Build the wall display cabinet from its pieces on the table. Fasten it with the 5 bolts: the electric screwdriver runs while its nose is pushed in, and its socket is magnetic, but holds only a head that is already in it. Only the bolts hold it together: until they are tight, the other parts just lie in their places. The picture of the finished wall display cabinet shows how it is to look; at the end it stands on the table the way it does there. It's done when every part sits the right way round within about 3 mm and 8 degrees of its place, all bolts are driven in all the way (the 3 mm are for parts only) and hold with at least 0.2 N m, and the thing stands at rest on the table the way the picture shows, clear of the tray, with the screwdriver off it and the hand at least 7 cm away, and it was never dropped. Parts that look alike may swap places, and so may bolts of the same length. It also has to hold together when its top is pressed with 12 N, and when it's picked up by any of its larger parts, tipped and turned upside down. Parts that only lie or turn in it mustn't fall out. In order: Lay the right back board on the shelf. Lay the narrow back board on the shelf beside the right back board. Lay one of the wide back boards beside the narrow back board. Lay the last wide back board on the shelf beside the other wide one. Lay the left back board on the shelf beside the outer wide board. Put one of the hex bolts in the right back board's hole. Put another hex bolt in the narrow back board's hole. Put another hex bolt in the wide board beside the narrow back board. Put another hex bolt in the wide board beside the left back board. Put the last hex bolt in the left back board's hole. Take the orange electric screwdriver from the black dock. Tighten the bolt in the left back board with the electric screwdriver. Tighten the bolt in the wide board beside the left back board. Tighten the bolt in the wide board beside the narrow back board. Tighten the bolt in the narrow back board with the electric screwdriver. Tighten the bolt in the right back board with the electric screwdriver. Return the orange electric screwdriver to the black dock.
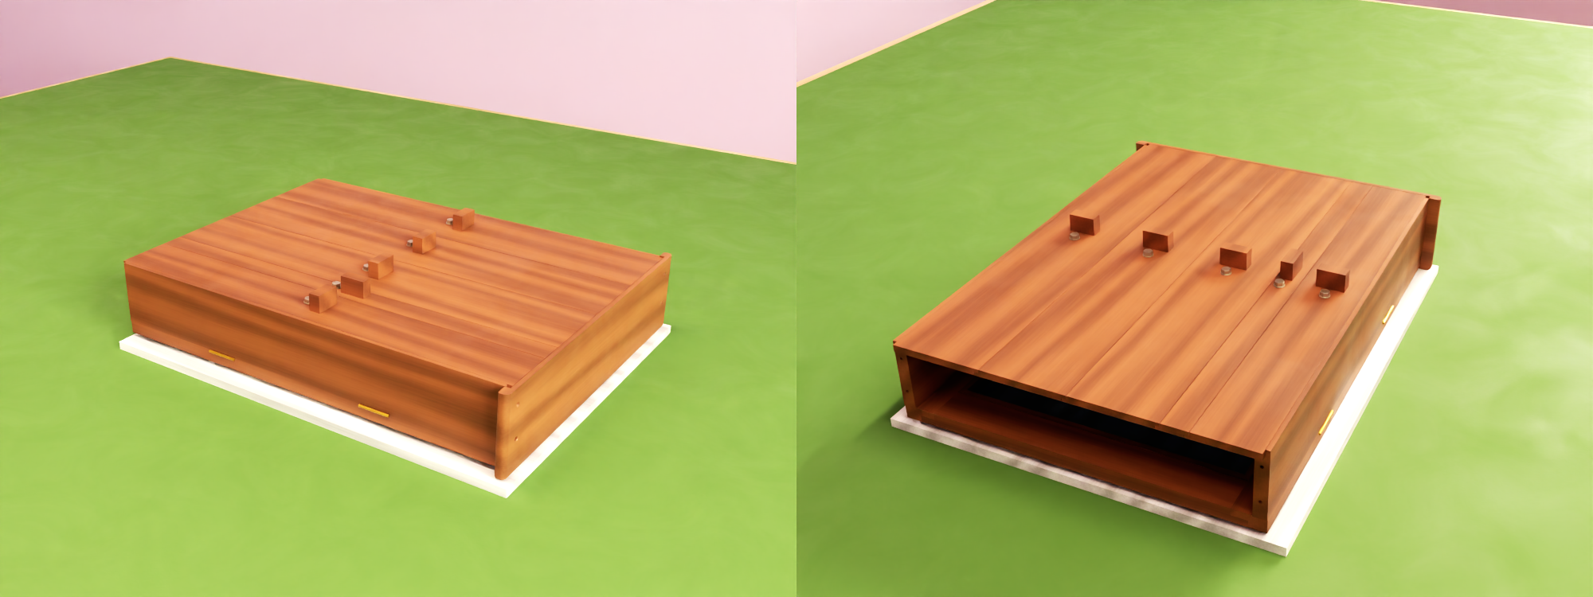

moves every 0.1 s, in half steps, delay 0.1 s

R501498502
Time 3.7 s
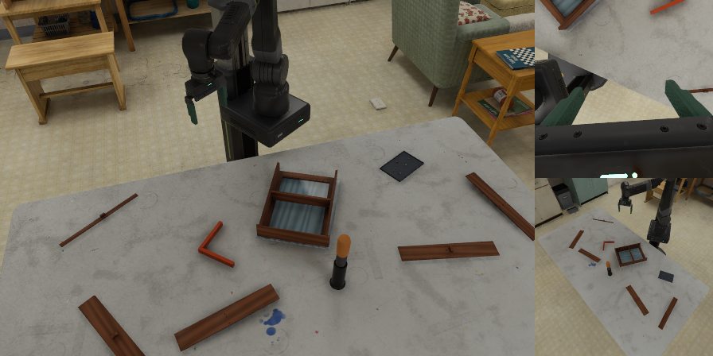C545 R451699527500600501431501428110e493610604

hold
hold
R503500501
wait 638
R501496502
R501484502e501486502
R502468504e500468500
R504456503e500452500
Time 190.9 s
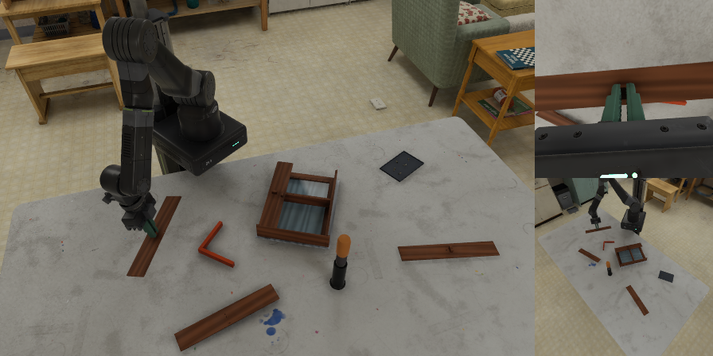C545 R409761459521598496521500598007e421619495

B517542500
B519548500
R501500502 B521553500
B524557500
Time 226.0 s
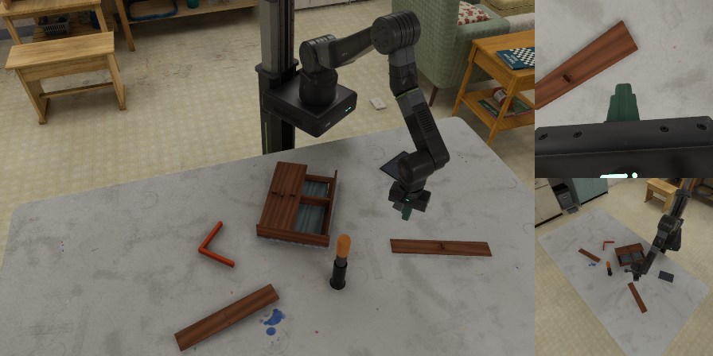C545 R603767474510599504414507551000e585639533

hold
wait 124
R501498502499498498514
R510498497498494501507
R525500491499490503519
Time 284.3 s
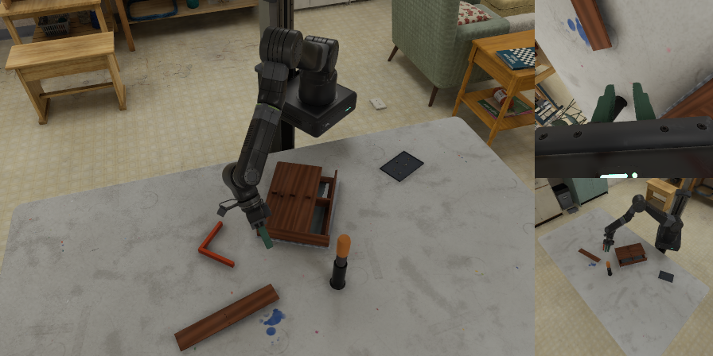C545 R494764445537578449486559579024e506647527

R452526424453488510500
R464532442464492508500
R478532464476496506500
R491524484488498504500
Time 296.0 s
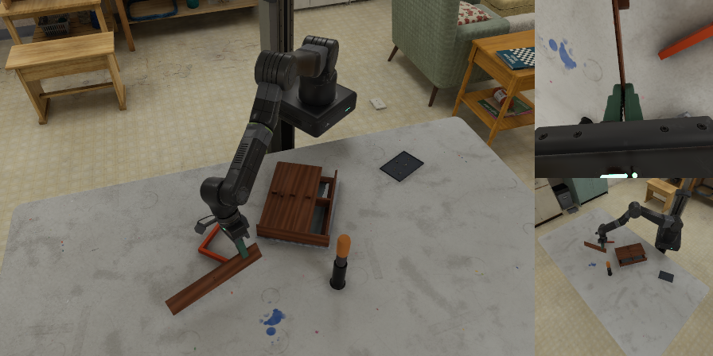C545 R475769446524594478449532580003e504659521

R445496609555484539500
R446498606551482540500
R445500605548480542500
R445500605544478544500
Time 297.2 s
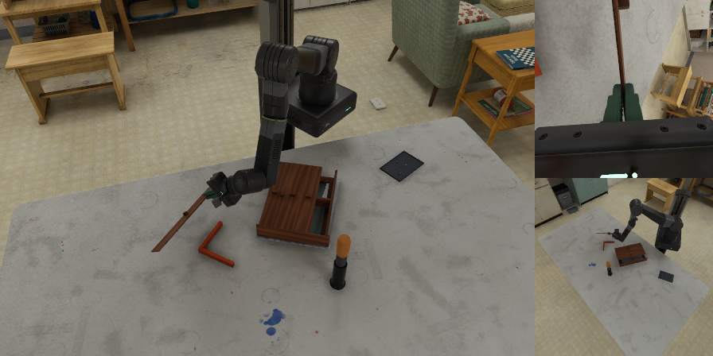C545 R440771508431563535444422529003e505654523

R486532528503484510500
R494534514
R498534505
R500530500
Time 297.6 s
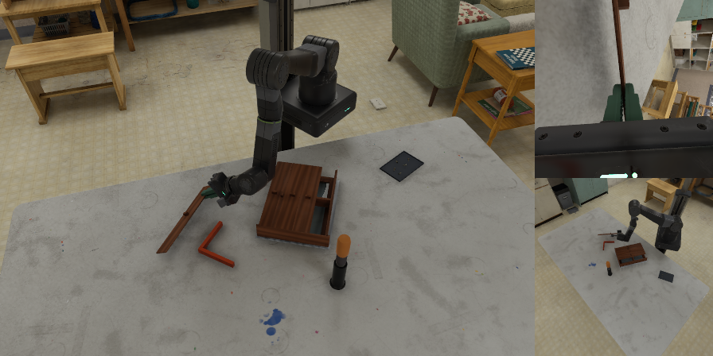C545 R437778513424557529447418522003e498659524

R501524502
R501516502
R498508501
hold
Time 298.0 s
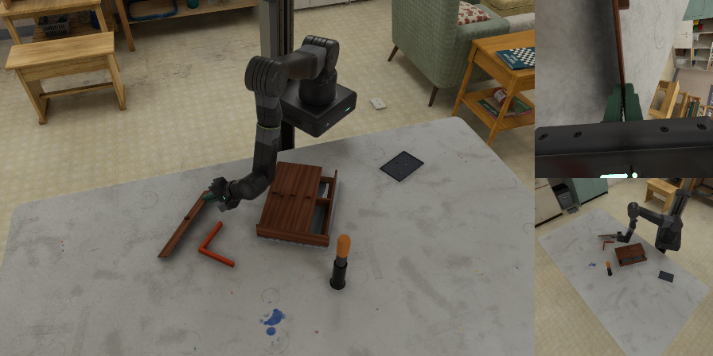C545 R437783513424557529447418522003e497664522

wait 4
R503498501500500500515
R503498501500500500509
R501498502
hold
hold
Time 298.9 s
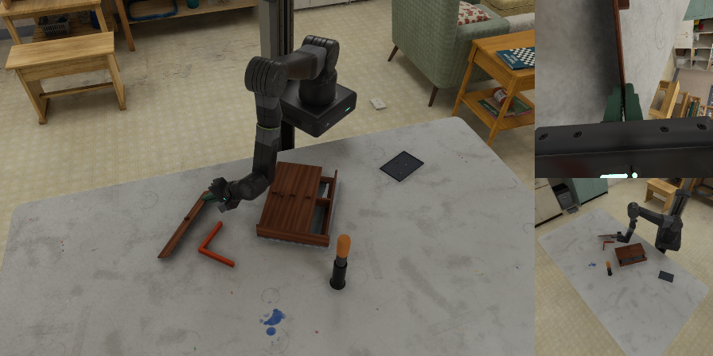C545 R437783513424558530447418522003e497664522

hold
R501500502500500500505
R501504502
R501506502499500498512
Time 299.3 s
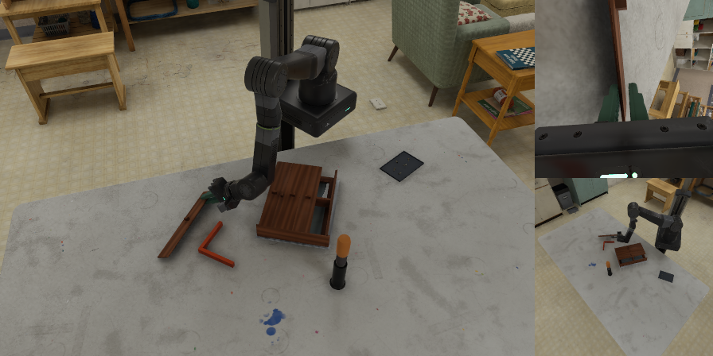C545 R437783513424558530447418522012e497664522

R504508500495500491500
R506510499491500482500
R510508497488500473500
R512504496485500465500
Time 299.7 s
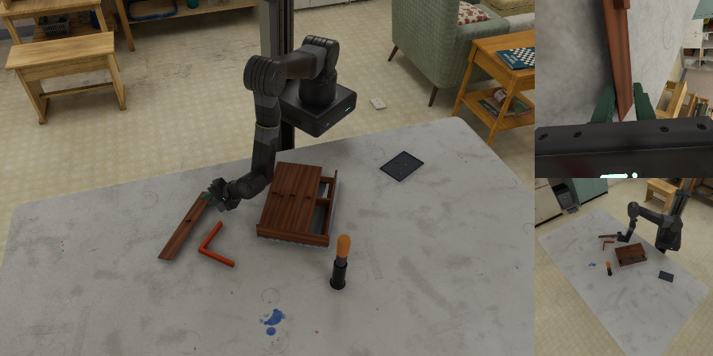C545 R438786513428564528441423525024e496663523

R514504497484500461500
R516504496485500463500
R513502495486500469500
R508500498490500478500
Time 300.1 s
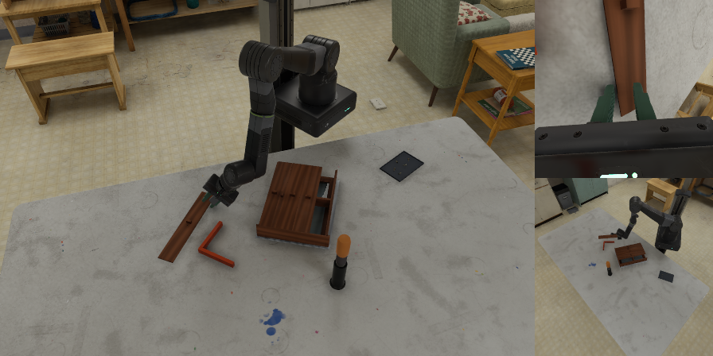C545 R440787512446582520425442532024e494655529

R504498500
hold
R502498499500500500500
hold
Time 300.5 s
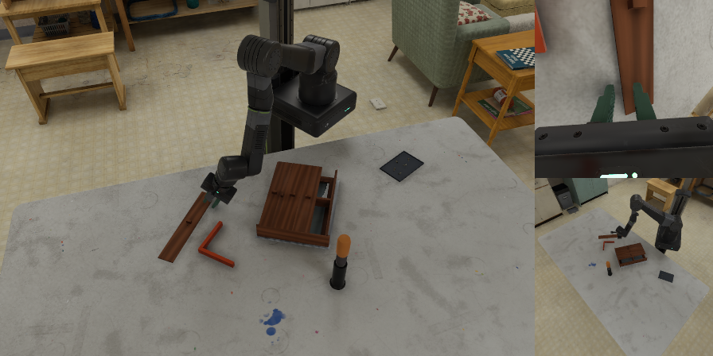C545 R441787512457589515418454534024e493652530

hold
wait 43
R501492502
R501482502
R500470500497506499500
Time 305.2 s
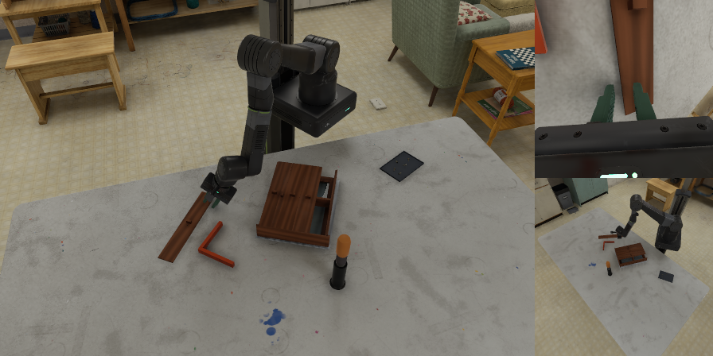C545 R441786511457589515418454534024e493652530

R496462497494516501500
R491462491489532501500
R487468484485546501508
R481478478480558501500
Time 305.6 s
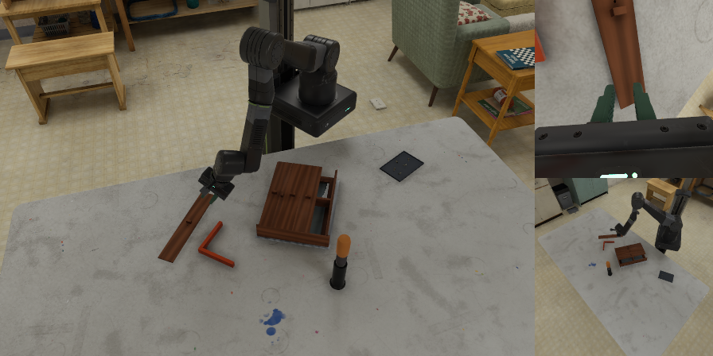C545 R440779510459590516423456547024e495647532

R480488475478566501500
R480492475478568496500
R479494473477566494500
R478496471476566493500
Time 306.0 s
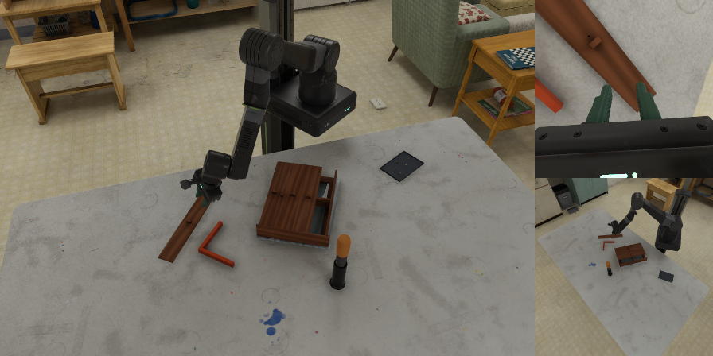C545 R436776505466592519450465579032e494649532

R479498470475568488500
R478500468474568485500
R479502466474564485500
R481504469477556483500
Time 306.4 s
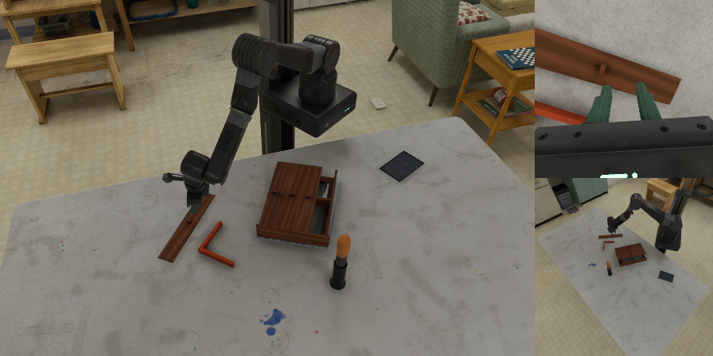C545 R431776498485598514501486599032e488653533

R484504475480548484500
R489502483484532488500
R494500489492518493500
R500498496496508497500
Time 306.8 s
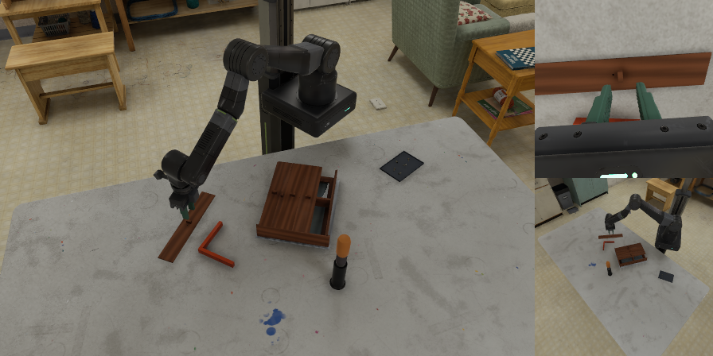C545 R427777492499600502535498594032e482658535

hold
hold
hold
hold
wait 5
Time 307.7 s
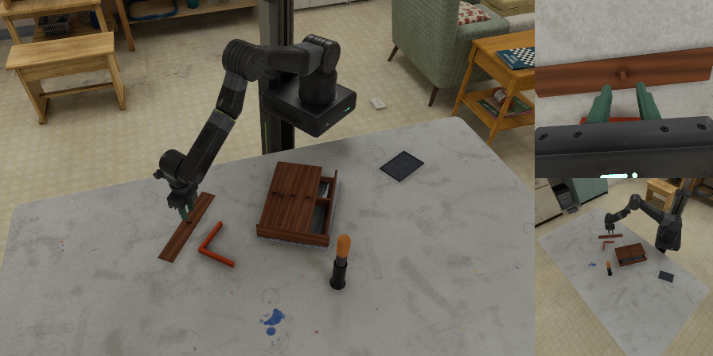C545 R427777491501600500539499592032e482658535

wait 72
R500502500
R498512501
R497526504498498501500
R497540504498496501500
R499546503
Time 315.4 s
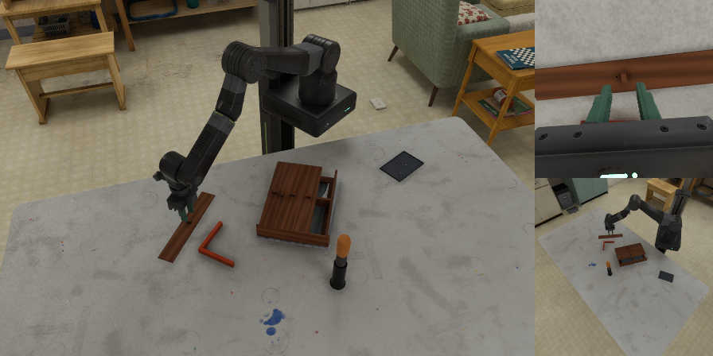C545 R426780491500600500538500592032e481660534

R498536501500498500500
R500520500
hold
hold
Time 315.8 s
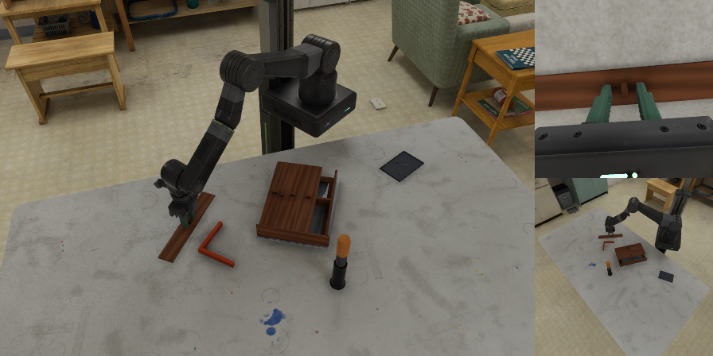C545 R425788491500600500536500593032e479666533

R501498502500500500468
hold
hold
R503500501
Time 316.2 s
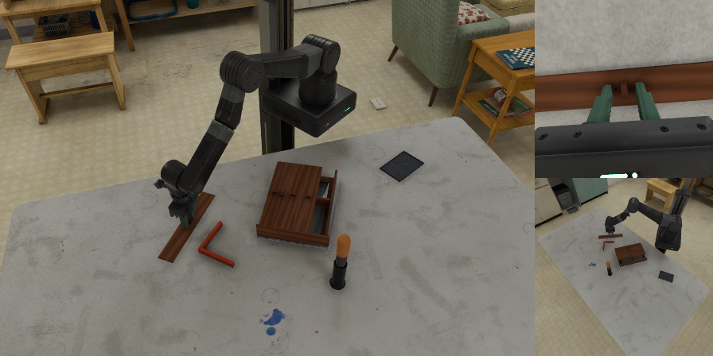C545 R425788491500600500536500593020e479666533

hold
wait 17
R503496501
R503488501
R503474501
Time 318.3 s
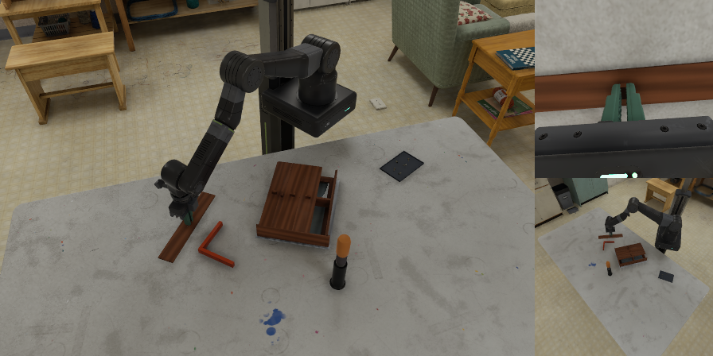C545 R426788491501600500536500593007e479666533

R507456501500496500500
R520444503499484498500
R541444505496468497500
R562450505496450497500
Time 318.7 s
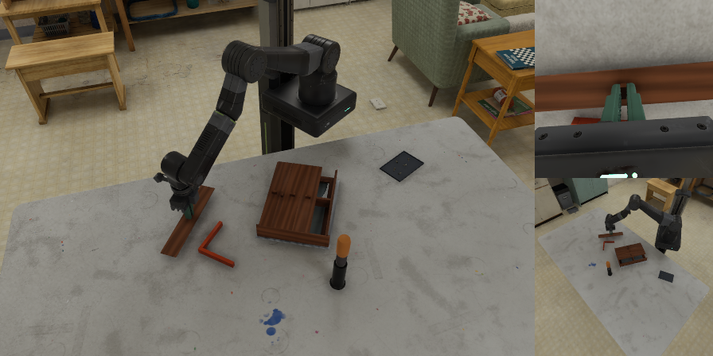C545 R429779492501600499528501596008e481659535

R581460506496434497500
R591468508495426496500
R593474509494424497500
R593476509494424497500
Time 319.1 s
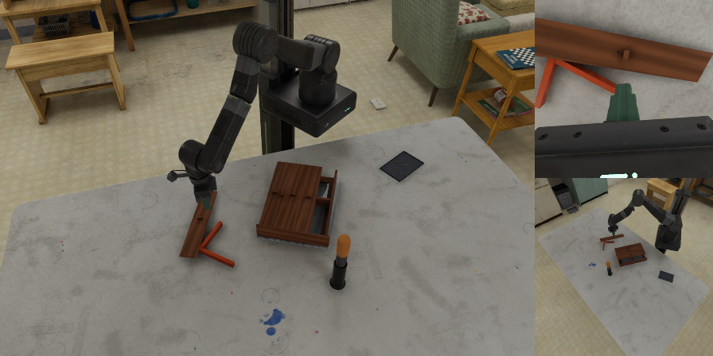C545 R446770493505600497478504597000e490645537

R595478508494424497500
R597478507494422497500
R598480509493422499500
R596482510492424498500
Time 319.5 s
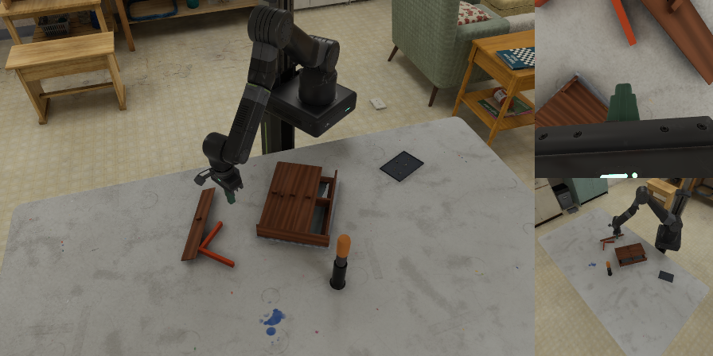C545 R467766495509599495428510569000e501635538

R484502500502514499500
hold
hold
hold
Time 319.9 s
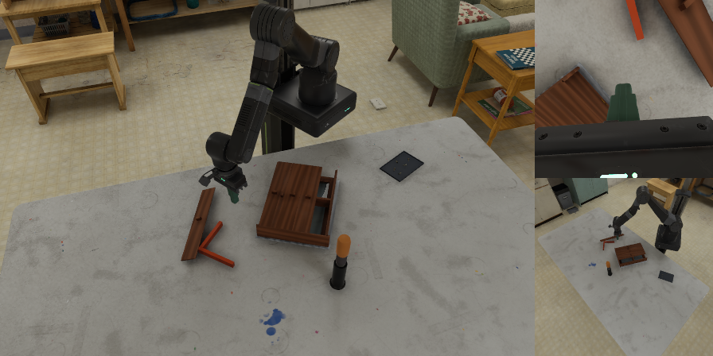C545 R467766495509599495427510568000e502634538

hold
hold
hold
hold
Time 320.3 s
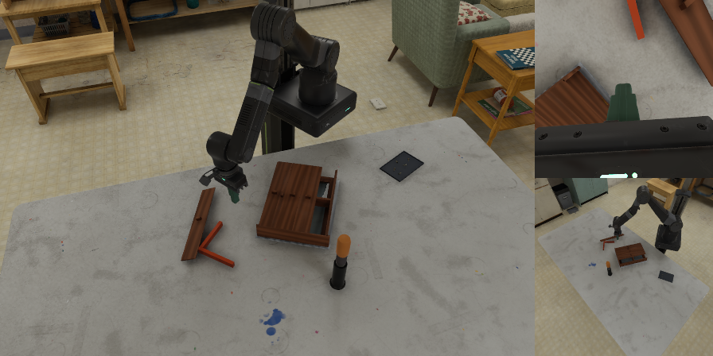C545 R467766495509599495427510568000e503634538

R501498502
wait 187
R498498501500496500500
R494498501500490500500
R488498502497478499514
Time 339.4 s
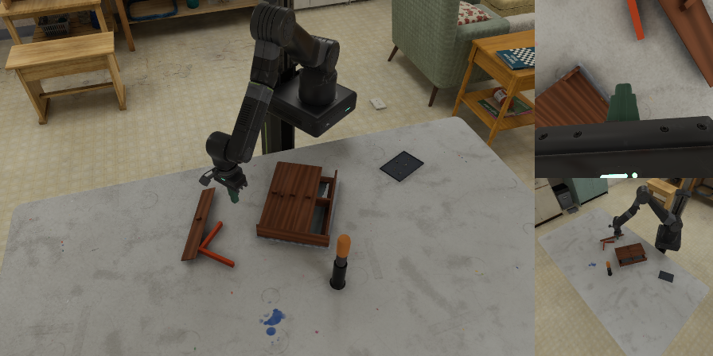C545 R467766495509599495426510566000e502634538

R478498501496460497508
R469498501495446496513
R463500499494438494500
R462502500492432493506
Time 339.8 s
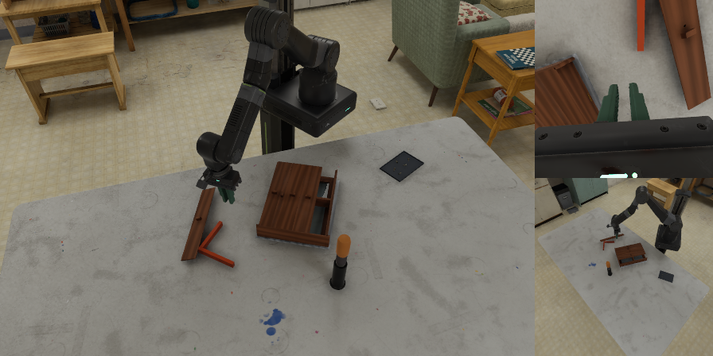C545 R462765495512599496411513544014e499636538

R460504501489428492500
R460506501487428493519
R457506500485428492500
R459508499484428491506
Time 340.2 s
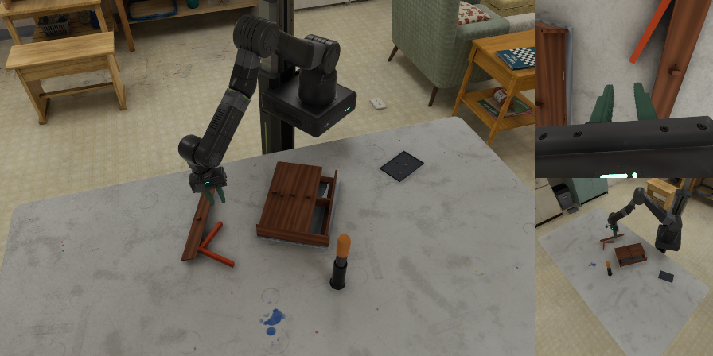C545 R453766494520598497402520492026e491642539

R458510498482430492500
R461514499480430493500
R461516499478430494500
R461516499477430494500
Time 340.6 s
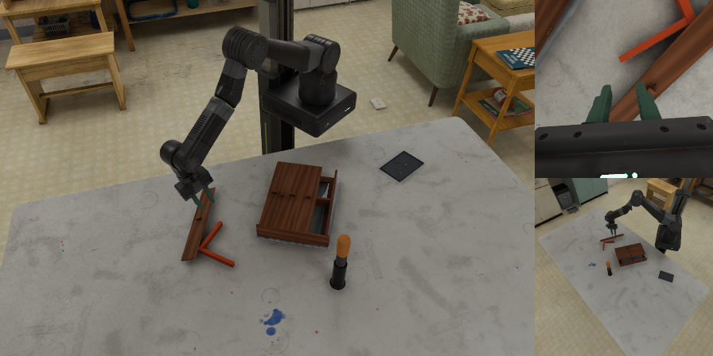C545 R444769494529596497423521440032e482651539

R462516498474432494500
R465516498474438494500
R468516499477444494500
R475512500482454496500
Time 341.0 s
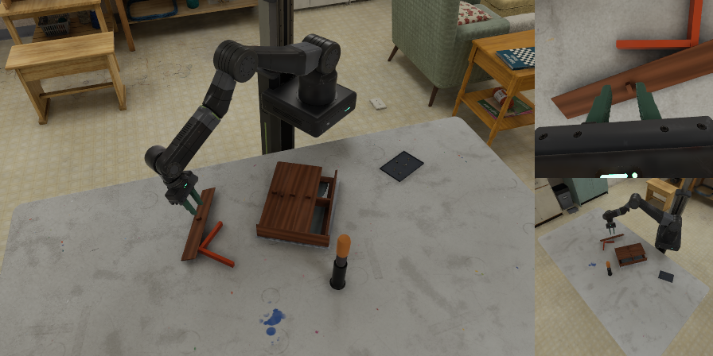C545 R434773493536593495468508405032e475661539

R484508500487470498500
R493504499492484498500
R498502501
hold
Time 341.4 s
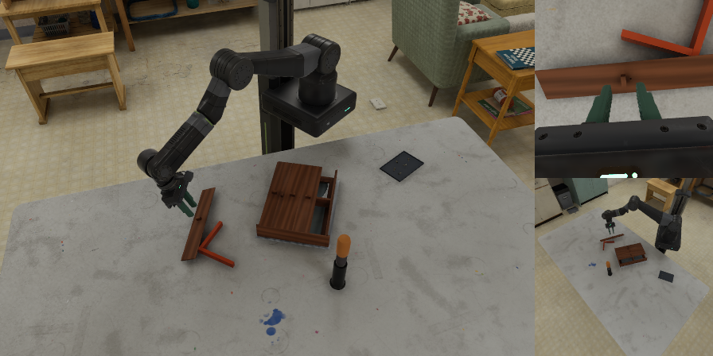C545 R431775493539592495488500401032e471668539

hold
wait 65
R503504501
R507516501499498503500
R512528498
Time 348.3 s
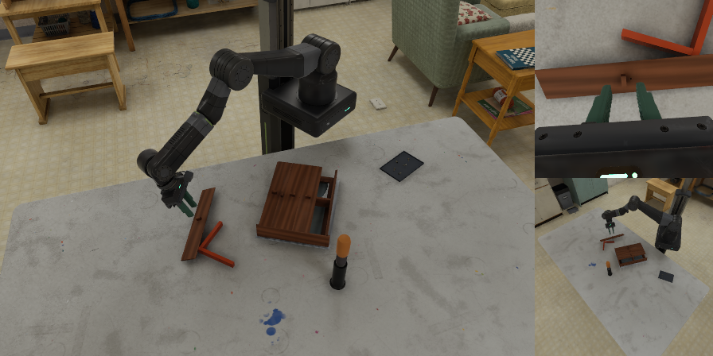C545 R431776493540592495488500401032e471668539

R517540498501500502500
R518542499
R513528500
R509512500
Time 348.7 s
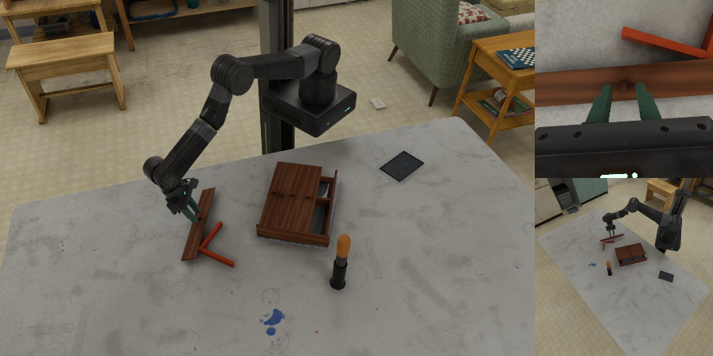C545 R433783493539592495488500401032e472672538

R504504500
hold
R501498502501500502467
R501498502
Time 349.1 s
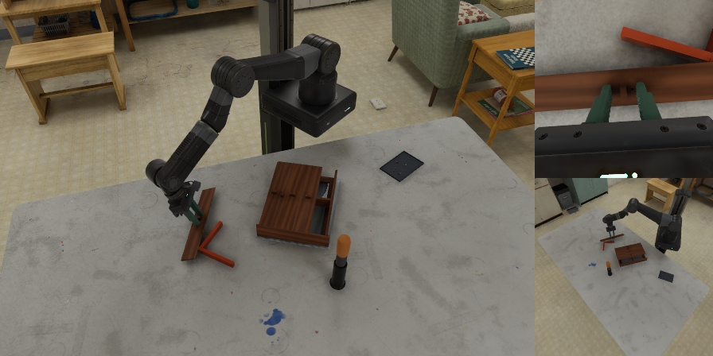C545 R434786493538592495488500401032e472673537

hold
hold
hold
hold
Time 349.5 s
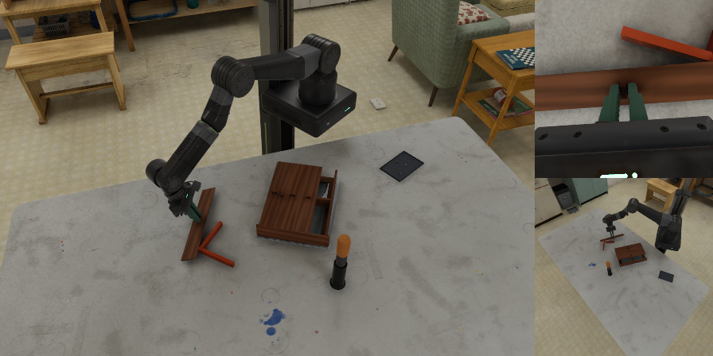C545 R434786493538592496488500401007e472673537

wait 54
R503490501
R503480501
R504462503500502500500
R506446503500504500500
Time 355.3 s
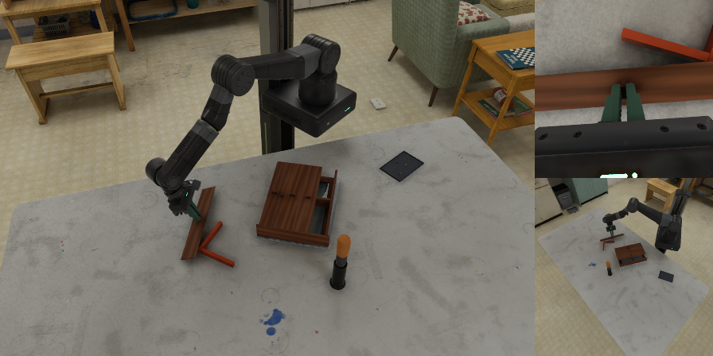C545 R434784493538592496488500401007e472671537

R520438503504516500500
R540442503513530500500
R564452504521548500500
R582464504525562500500
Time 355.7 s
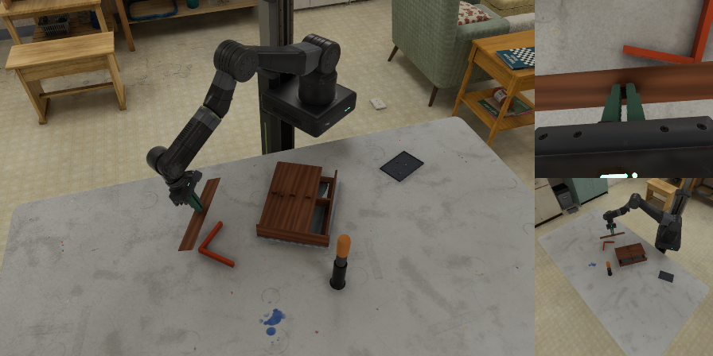C545 R439772493537593495476505403007e476659539

R590474506530568500500
R592478510530570500500
R592478510528572501500
R592478510528574501500
